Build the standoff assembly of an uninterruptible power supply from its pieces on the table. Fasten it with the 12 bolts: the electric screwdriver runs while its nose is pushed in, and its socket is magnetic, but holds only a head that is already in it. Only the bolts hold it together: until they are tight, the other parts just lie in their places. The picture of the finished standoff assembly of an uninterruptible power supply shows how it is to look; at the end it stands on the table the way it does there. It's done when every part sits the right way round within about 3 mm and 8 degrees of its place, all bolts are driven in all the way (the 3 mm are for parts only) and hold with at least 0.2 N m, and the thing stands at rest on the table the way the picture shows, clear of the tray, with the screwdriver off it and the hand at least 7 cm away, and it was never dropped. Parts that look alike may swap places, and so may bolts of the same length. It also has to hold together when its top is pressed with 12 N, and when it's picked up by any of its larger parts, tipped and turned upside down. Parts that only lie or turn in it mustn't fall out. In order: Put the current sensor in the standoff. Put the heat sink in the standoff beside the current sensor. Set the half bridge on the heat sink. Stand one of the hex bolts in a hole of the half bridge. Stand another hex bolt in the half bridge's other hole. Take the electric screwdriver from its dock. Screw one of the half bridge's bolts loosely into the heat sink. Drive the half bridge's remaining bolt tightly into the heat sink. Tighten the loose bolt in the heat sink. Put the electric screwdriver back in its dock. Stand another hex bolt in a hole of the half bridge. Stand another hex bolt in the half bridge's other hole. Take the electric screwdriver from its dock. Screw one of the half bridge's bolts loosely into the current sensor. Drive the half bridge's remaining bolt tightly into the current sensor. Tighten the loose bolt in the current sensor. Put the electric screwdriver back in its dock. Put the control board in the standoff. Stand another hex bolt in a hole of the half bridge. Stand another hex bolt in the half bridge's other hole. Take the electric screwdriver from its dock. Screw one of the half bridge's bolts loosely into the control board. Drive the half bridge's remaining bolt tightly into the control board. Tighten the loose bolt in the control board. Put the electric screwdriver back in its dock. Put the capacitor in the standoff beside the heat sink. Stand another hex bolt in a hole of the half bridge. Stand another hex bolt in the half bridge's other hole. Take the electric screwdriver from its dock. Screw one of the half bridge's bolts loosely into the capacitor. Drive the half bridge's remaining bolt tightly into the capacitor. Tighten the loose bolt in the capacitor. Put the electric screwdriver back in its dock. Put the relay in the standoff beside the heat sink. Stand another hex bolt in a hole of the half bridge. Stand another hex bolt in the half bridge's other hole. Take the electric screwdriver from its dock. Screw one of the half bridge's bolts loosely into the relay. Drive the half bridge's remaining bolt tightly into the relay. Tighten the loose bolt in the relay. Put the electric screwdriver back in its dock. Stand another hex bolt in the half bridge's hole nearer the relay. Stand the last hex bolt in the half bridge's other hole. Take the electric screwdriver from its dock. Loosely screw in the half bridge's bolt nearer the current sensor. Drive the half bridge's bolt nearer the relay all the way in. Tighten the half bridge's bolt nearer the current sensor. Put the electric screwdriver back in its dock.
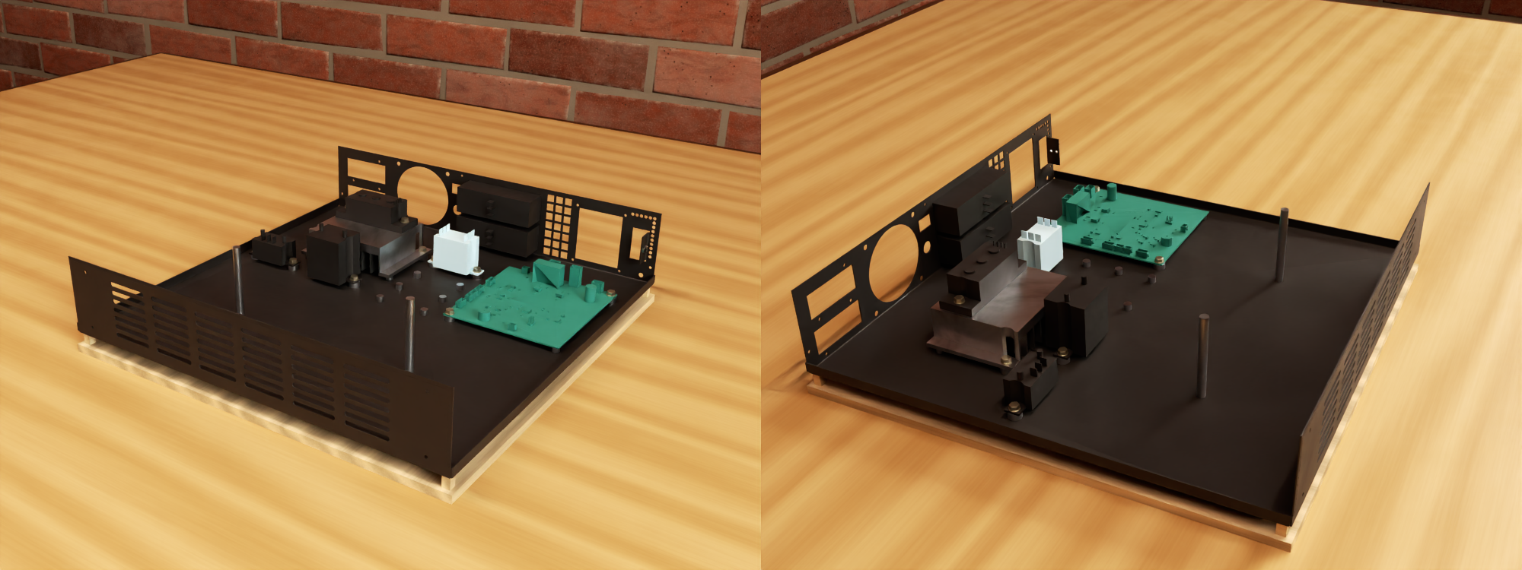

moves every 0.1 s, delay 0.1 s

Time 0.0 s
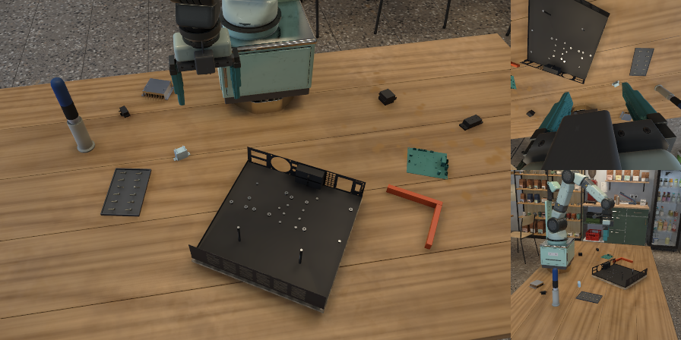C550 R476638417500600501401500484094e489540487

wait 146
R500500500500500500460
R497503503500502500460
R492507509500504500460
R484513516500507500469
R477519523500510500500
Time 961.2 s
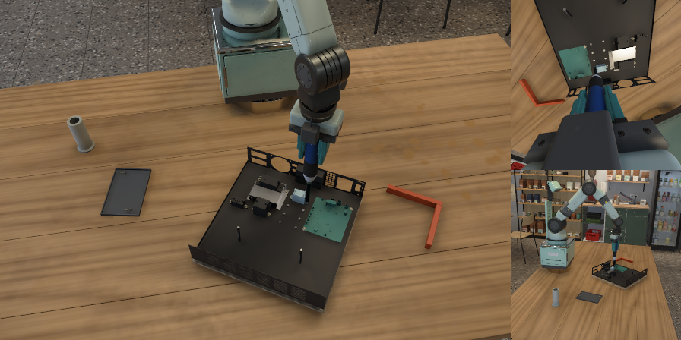C550 R528675410501600502408500540032e501557458

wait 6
R500501500
R500502500
R501502501
hold
R502501500
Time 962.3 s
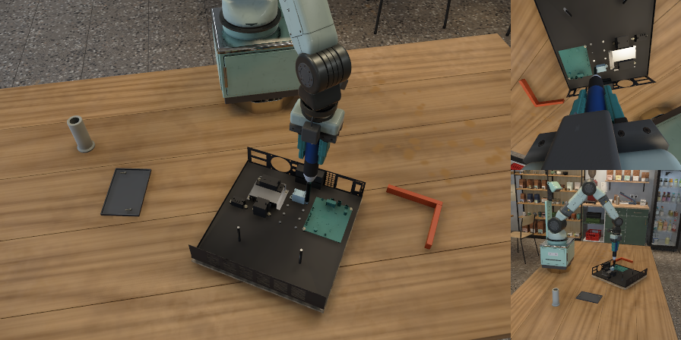C550 R528675410500600501408499540032e501556458

R502501498
R501501497
R500501497
R498501498
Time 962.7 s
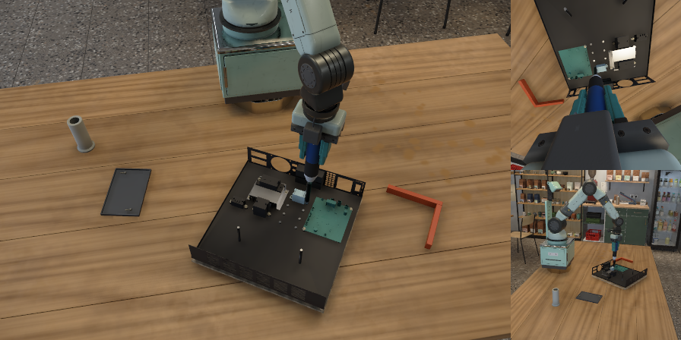C550 R528675410499600502408498540032e502557458

R497501499
R497501500
R498501501
R498501502
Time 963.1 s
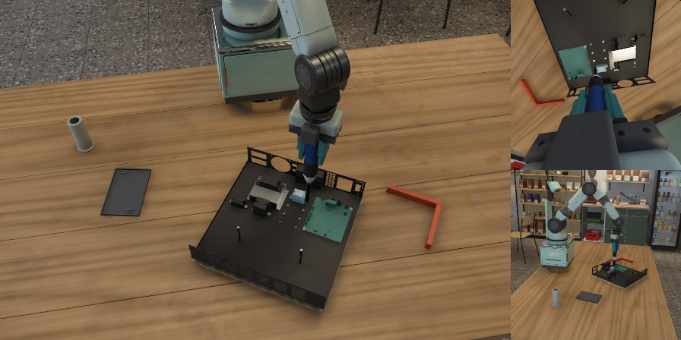C550 R528675410501600502408500540032e500557458

R499501503
R501501503
R502501502
R503501501
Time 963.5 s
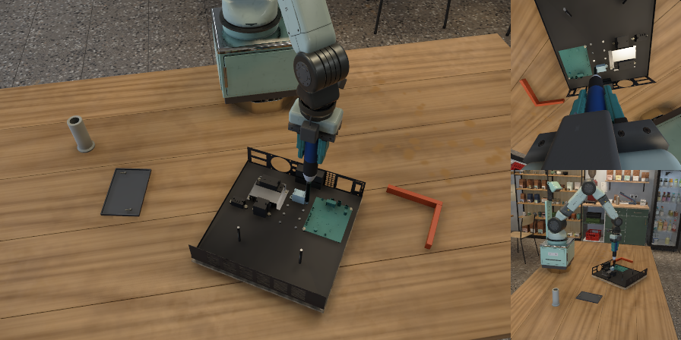C550 R528675411501600501408500540032e501556459

R503501499
R502501498
R501501498
R499501499
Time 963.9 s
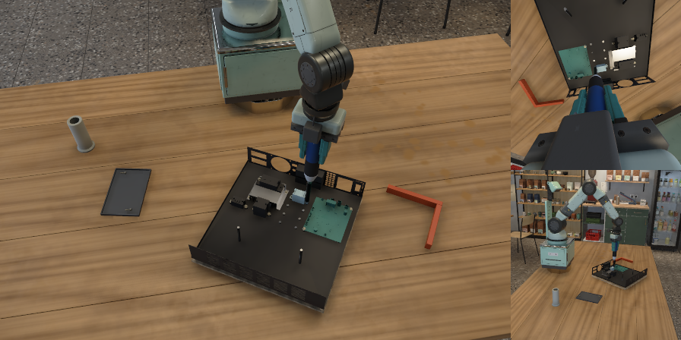C550 R528675410499600502408498540032e502557458

R498501500
hold
R500500500
hold
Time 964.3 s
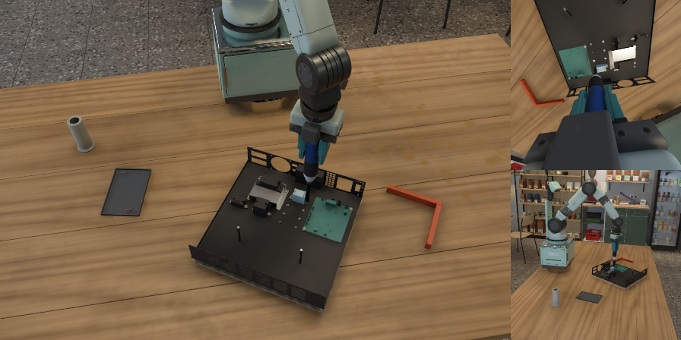C550 R528675410500600502408499540032e501557458

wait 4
R500499500
R500497500
R500495500
R500494500
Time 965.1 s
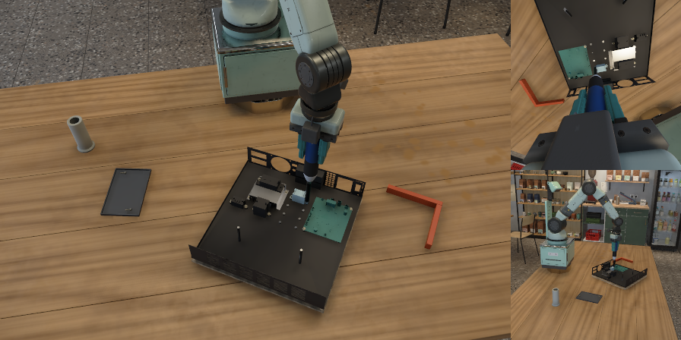C550 R528675410500600501408499540032e501556458

R500494500
R500494500
R501494499
R502494498
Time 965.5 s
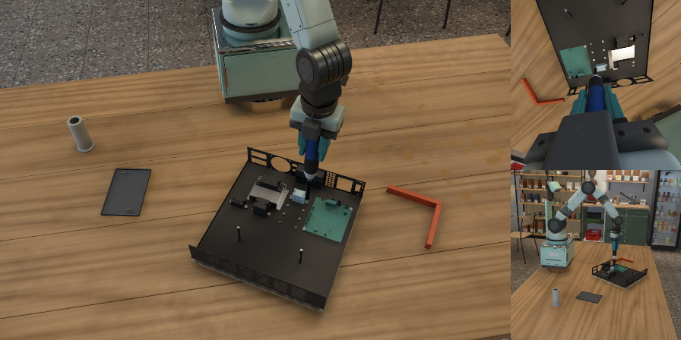C550 R528673410500600501408499540032e501555460

R504493498
R505491497
R504492498
hold
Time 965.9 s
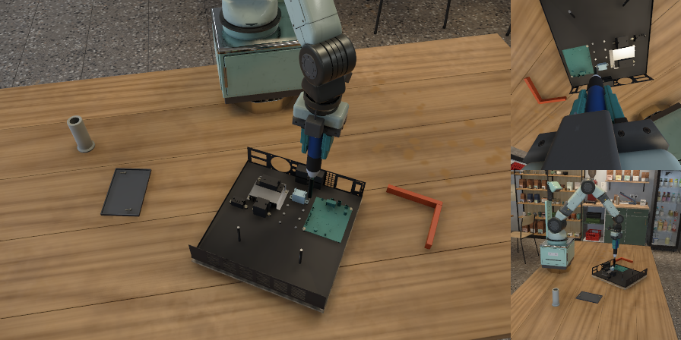C550 R529670409500600501408499540032e501555460

hold
R500499499
hold
hold
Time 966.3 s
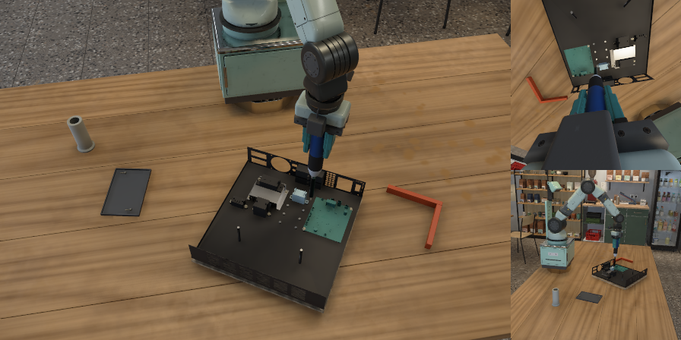C550 R530669409500600501408499540032e501554461

hold
hold
hold
hold
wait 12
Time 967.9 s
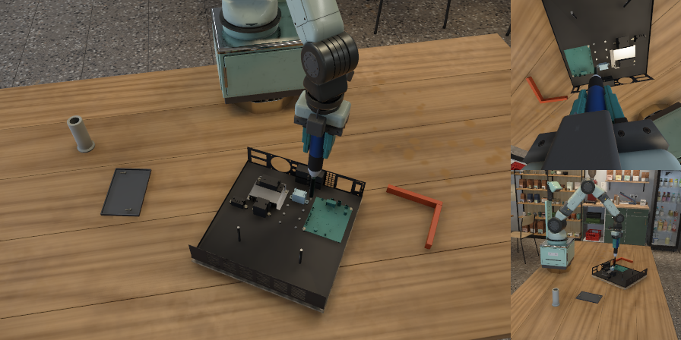C550 R530669409500600501408499540032e501554461

hold
hold
hold
hold
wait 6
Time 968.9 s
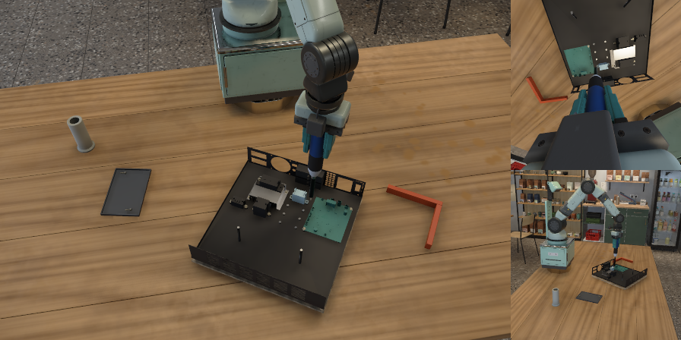C550 R530669409500600501408499540032e501554461

hold
hold
hold
hold
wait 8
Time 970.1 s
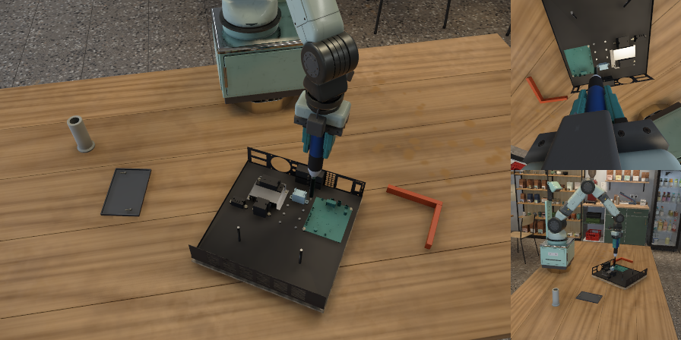C550 R530669409500600501408499540032e501554461

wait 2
R499500501
R499502501
R498503501
R498503501
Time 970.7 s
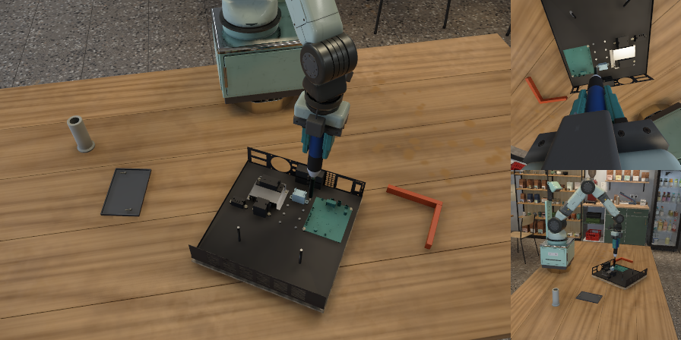C550 R530670409500600501408499540032e501555460

R498503501
R498504502
R498503502
R498502501
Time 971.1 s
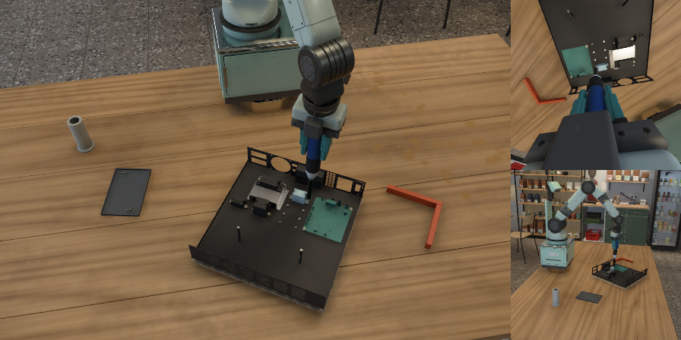C550 R529671410500600501408500540032e501555460

R498501500
R498501500
hold
R500501500
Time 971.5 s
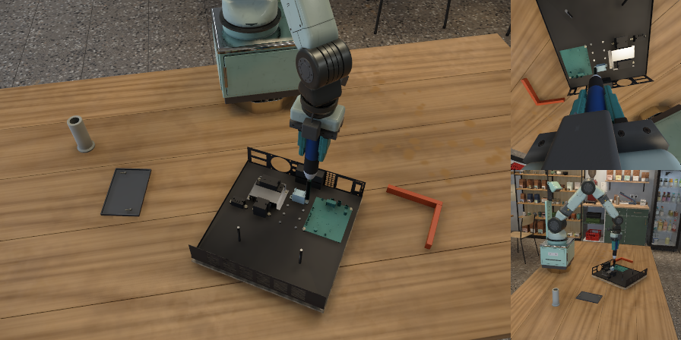C550 R528673410500600501408499540032e501555459

hold
R500501500
R500499500
hold
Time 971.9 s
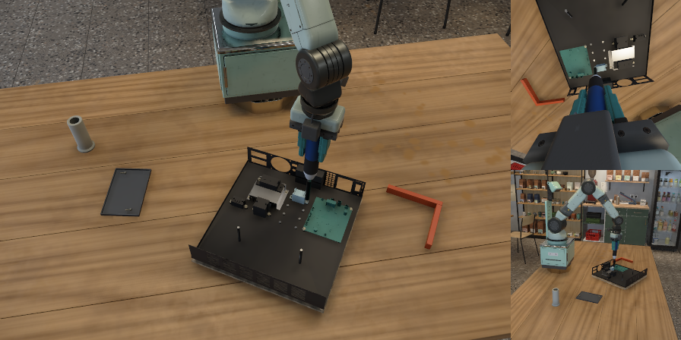C550 R528673410500600502408499540032e501556459

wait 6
R500498500
R500497500
hold
R500498501
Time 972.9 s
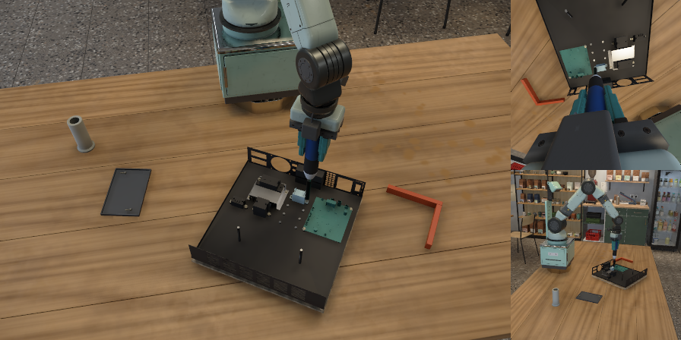C550 R528673410500600501408499540032e501555460

R500499501
R501500500
R501501500
R500501500
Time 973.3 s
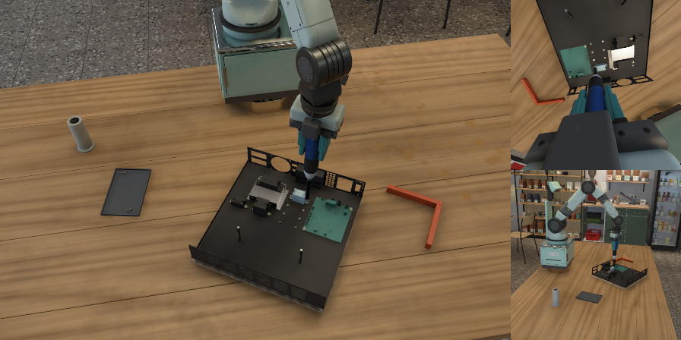C550 R528673410500600501408499540032e501555460

R499501500
R500502500
R500502500
R500501500
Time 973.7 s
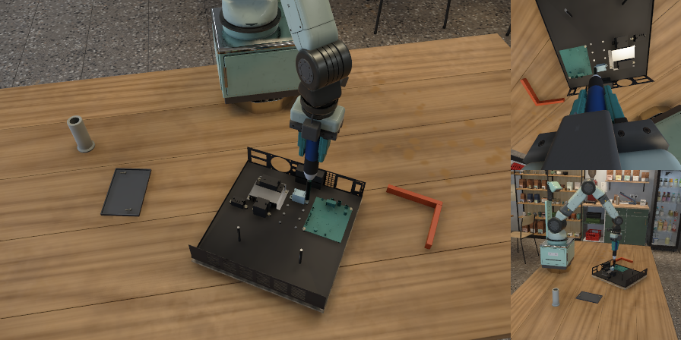C550 R528674410500600501408499540032e501556459

R500501500
R500501500
R500501500
R500502500
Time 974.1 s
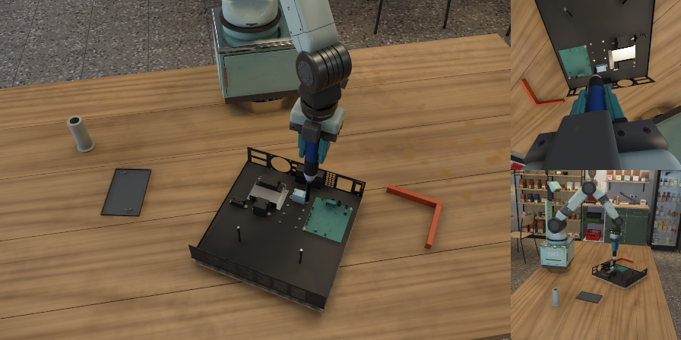C550 R528675410500600501408499540032e501556459

R500502500
R500499500
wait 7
R500500500
R500501500
R499501500
R498502501
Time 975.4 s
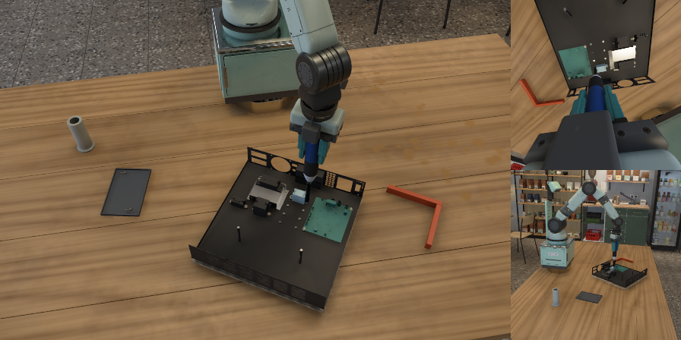C550 R528675410500600501408499540032e501556458

hold
R500501502
R502501501
hold
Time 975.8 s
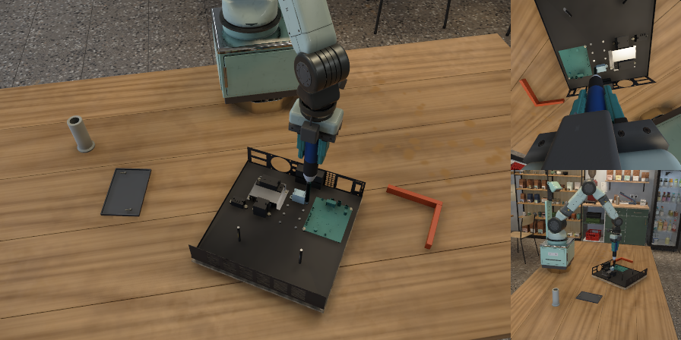C550 R528675411500600501408500540032e501556459

R502502500
R502502499
R501501498
R500501497
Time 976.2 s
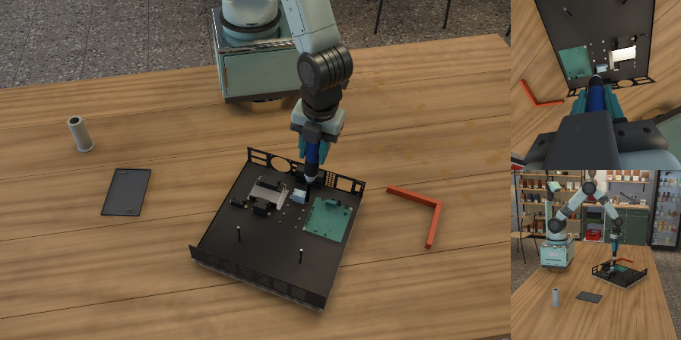C550 R528675410499600501408499540032e502557458

R498502498
R498502499
R497501500
R498501502
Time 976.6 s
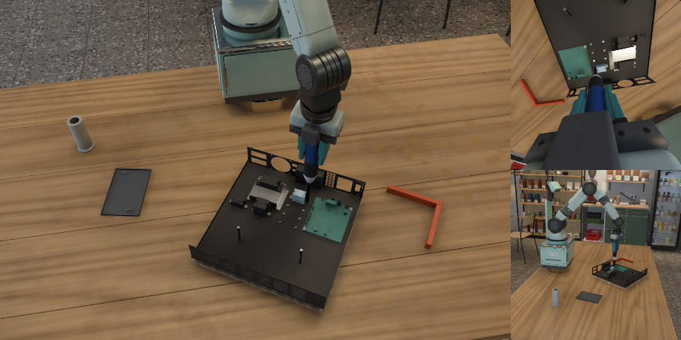C550 R528675410500600503408499540032e501557457

R498501503
R499501503
R501502502
R502502502
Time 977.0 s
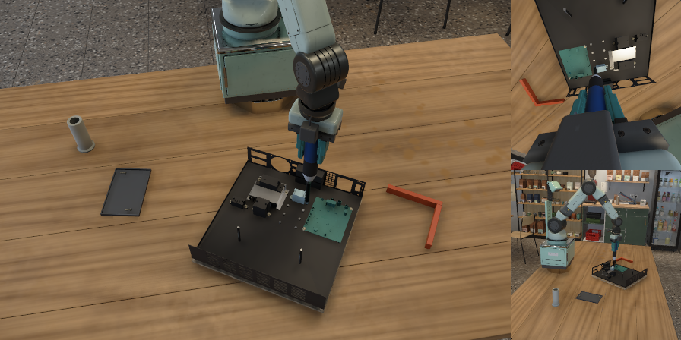C550 R527675411501600501408501540032e501556459

R501501500
R500501499
hold
R500501500
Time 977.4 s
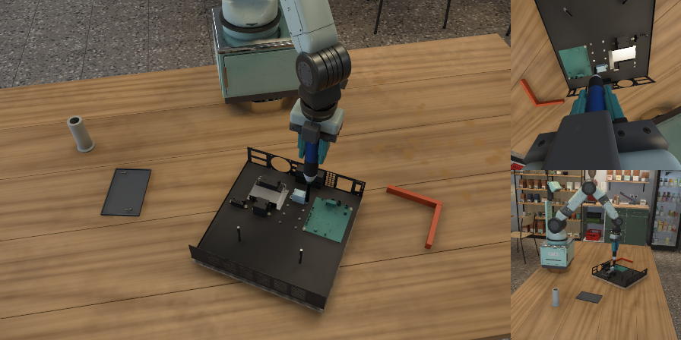C550 R528675410500600501408499540032e501556458

R500500500
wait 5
R499501500
R499502499
hold
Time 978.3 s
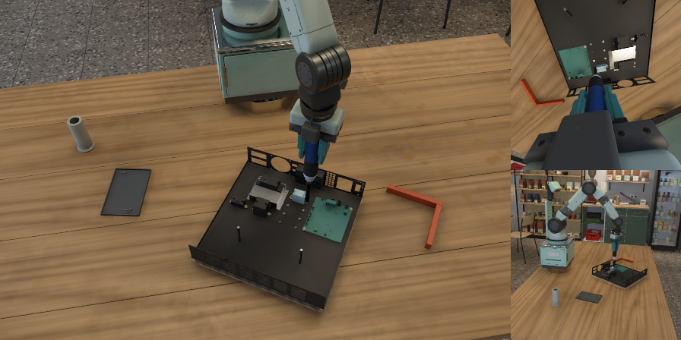C550 R528675410500600502408500540032e501556458

R499501498
hold
R498501499
R497501501
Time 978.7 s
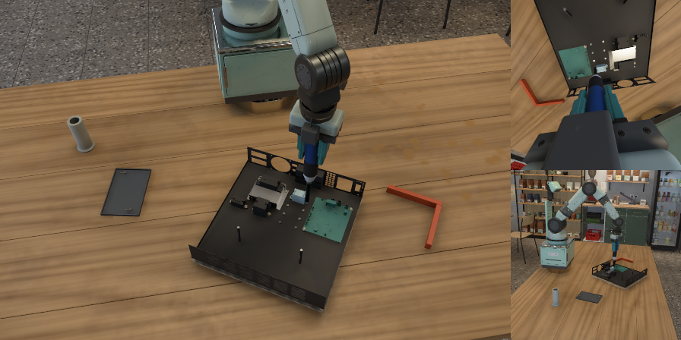C550 R528675410501600502408500540032e501557458

R497501502
R499501502
R500501502
R501501502
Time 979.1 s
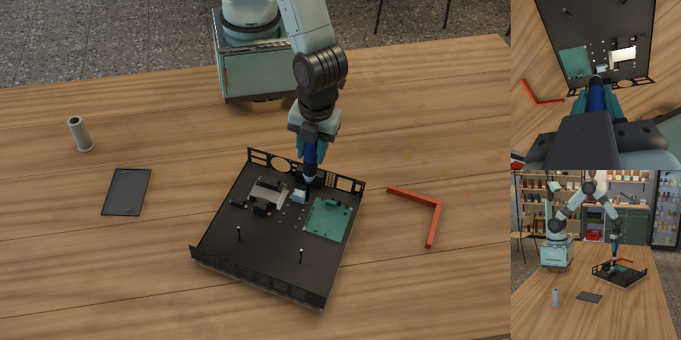C550 R527675410501600501408500540032e500556458

R502501502
R502501500
R502501499
R501502498
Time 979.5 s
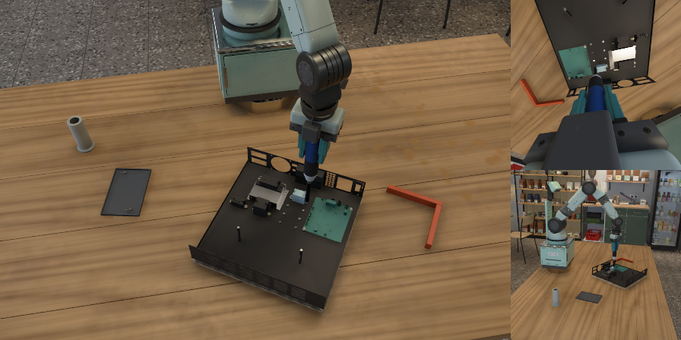C550 R528675411500600501408499540032e502556459

R500501497
R499501497
R498501498
R497501499
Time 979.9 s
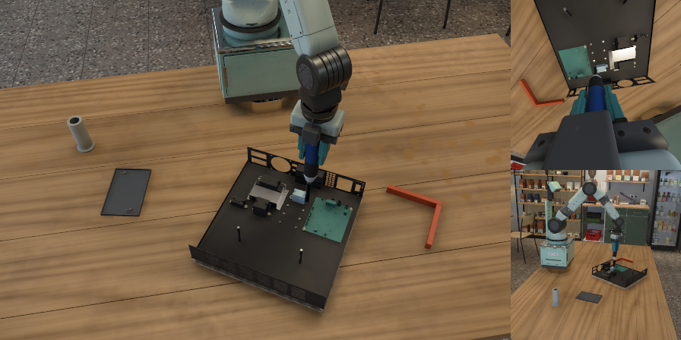C550 R528675410500600503408499540032e501557458

R497501500
R499501501
R501501501
R501501501
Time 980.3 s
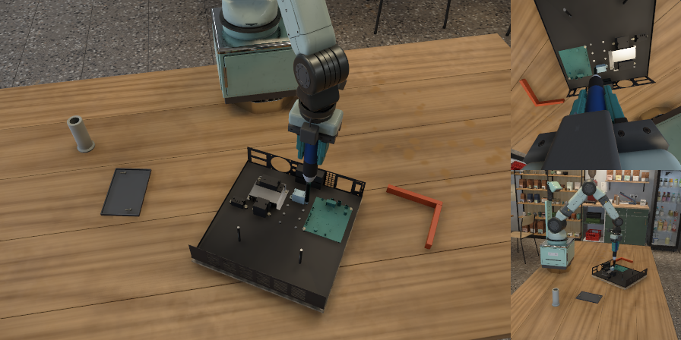C550 R528675410501600502408500540032e501557458

R500500500
hold
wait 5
R500501501
R500502501
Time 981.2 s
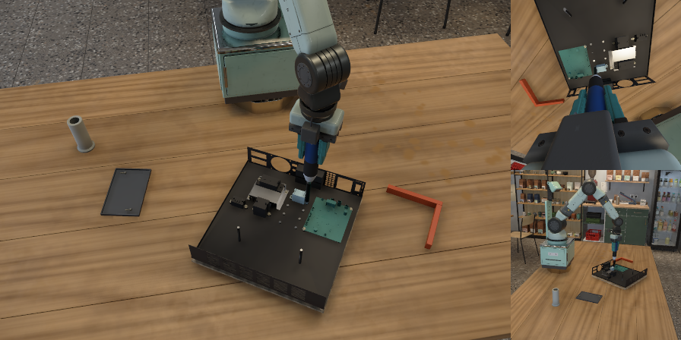C550 R528675410500600502408500540032e501556458

R500503500
R500504500
R500504500
hold
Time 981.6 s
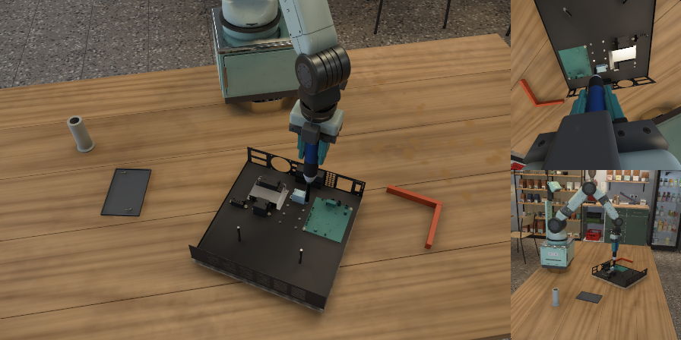C550 R528675410500600502408500540032e501557458

hold
hold
hold
hold
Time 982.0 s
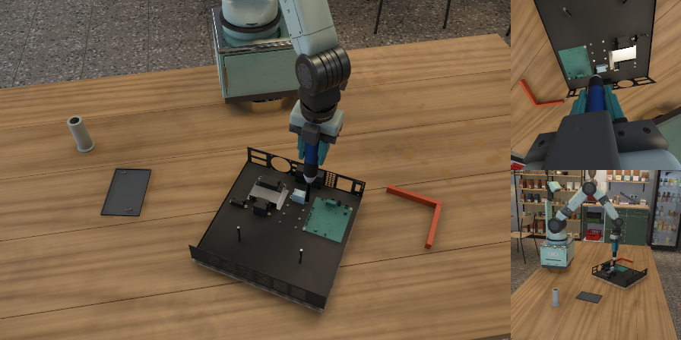C550 R528676410500600502408499540032e502557458

hold
hold
hold
hold
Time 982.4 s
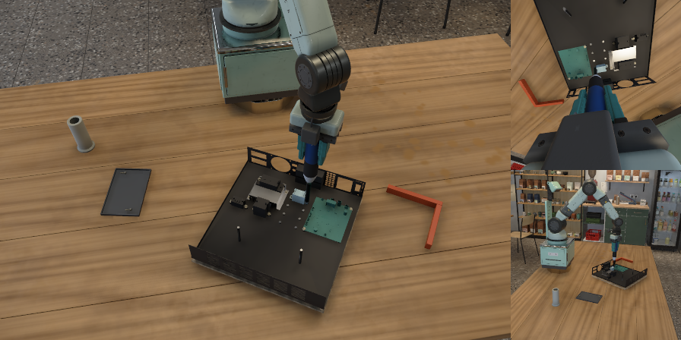C550 R528676410500600502408499540032e502557458

R500500500
R500499500
hold
R500500500
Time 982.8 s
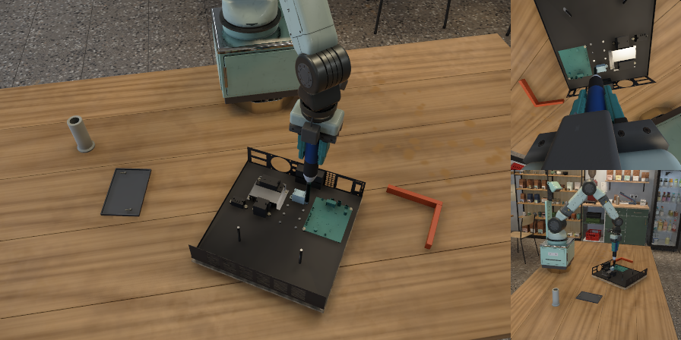C550 R528675410500600502408499540032e502557458

hold
hold
hold
hold
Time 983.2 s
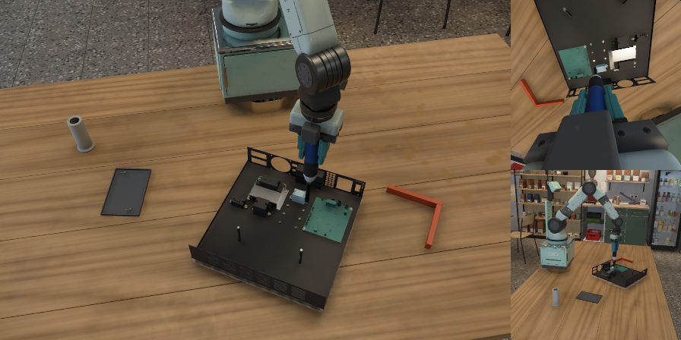C550 R528675410500600501408500540032e502556458

hold
hold
hold
hold
R500499500
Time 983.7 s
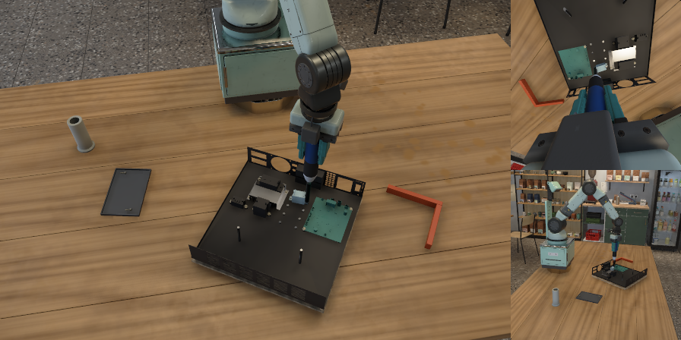C550 R528675410500600502408499540032e502557458

R500497501
R500495500
R501493500
R502493499
